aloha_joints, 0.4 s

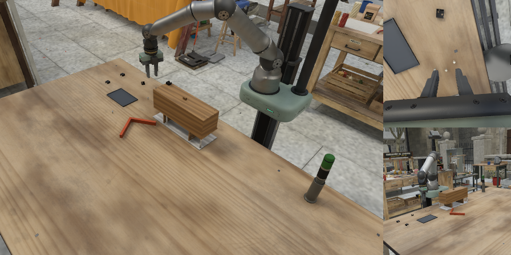R joints 26 44 -30 83 24 60 44, 457 -423 885, 0 1 -100, -96 26 0, 32. Torso joints 457. Base. Camera 1250 598 1620, -57 -51 -65, -70 71 6
[0.454, 0.762, -0.532, 1.452, 0.419, 1.047, 0.761, 0.29, 0.457, 0.000, 0.000, 0.000]

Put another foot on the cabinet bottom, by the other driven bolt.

[0.611, 0.950, -0.524, 1.248, 0.481, 1.068, 0.792, 0.31, 0.457, 0.000, 0.000, 0.000]
